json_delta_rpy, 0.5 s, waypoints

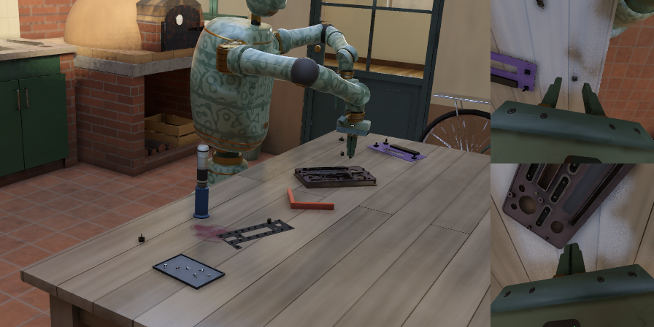R 516 -128 77, 0 0 -100, -99 11 0, 2. L 412 248 160, 0 0 -100, -90 44 0, 40. Base. Camera 790 -2262 692, -29 91 -30, 95 31 5

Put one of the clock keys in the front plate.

{"right": {"position": {"x": 74.7, "y": -83.4, "z": -2.6}, "rotation": {"roll": 0.0, "pitch": 0.0, "yaw": 32.3}, "grip": 0.04}, "left": {"position": {"x": 1.5, "y": 49.3, "z": -82.8}, "rotation": {"roll": 0.4, "pitch": 0.0, "yaw": 17.7}}}
